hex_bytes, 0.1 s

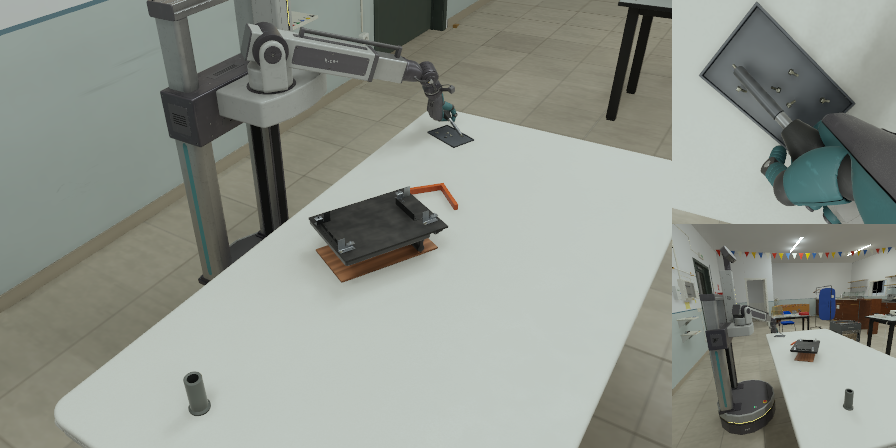R 389 1054 2210, 73 44 52, -38 90 -21, 0, tips 36 66 101, 19 31 74, 6 29 74, -8 26 69, -21 27 68. Base. Camera 1103, -3 57 82, 100 4 0

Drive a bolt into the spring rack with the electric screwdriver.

8177CD7D88077F680FFFF800800800800800800800800800800800800800800800800800800
